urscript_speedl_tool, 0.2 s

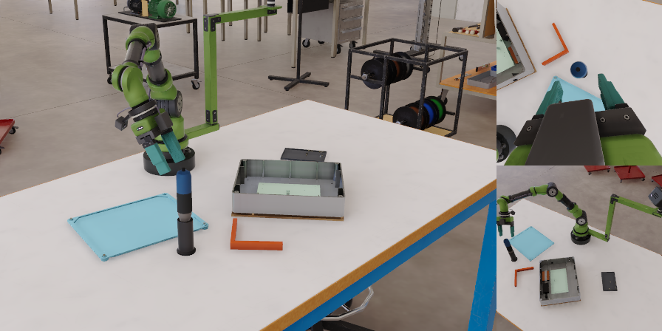R -182 568 1362, 44 89 -16, -33 -1 -95, 70. Camera 803, 0 39 92, 100 0 0

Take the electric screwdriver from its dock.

speedl(in_tool([0.000, 0.000, 0.000, 0.00, 0.00, 0.00]), a=5)
rq_move(66)
